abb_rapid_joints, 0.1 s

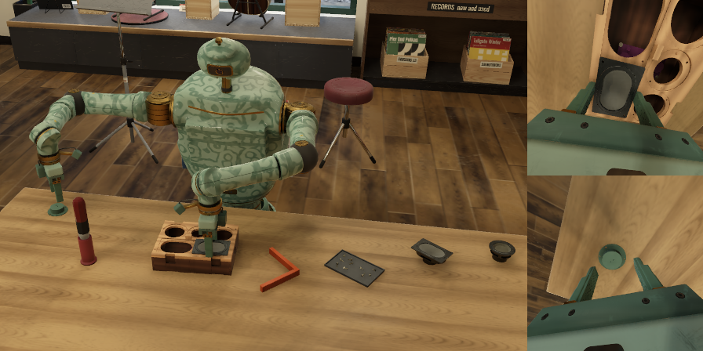R joints 106 94 -86 107 -126 112 -154, 426 -519 73, 0 0 -100, 76 65 0, 64. L joints 113 13 -96 74 -117 105 -58, 608 49 71, 0 0 -100, -100 -8 0, 68. Torso joints 155. Base. Camera 1924 413 1089, -85 -14 -50, -17 99 1
T_ROB_R: MoveAbsJ [106.0,94.0,-85.9,107.0,-125.7,111.8,-154.2], vmax, fine, tool0;
T_ROB_R: g_MoveTo 64.4;
T_ROB_L: MoveAbsJ [113.0,13.3,-96.1,74.3,-117.1,104.6,-57.8], vmax, fine, tool0;
T_ROB_L: g_MoveTo 68.0;
Set_torso [155.2];
Set_base [0.0,0.0,0.0];

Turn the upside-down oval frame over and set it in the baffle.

T_ROB_L: MoveAbsJ [113.0,13.3,-96.1,74.4,-117.1,104.6,-57.7], vmax, fine, tool0;
T_ROB_L: g_MoveTo 58.0;
